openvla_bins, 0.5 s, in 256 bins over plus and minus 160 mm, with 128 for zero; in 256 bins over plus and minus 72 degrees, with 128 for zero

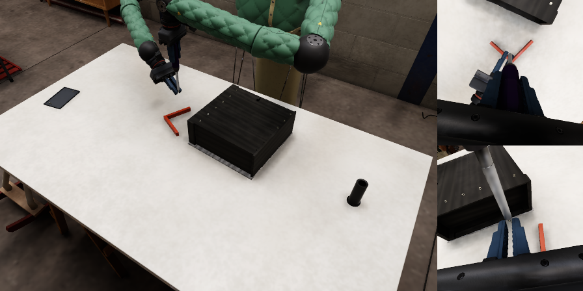R -173 -230 1396, 58 81 -9, -74 48 -46, 9. L -166 -338 1273, 0 70 71, -48 62 -61, 27. Base. Camera 1758, 0 -70 -71

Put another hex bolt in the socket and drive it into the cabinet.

86 114 149 130 129 128 21 169 136 102 128 128 128 41 128 128 128
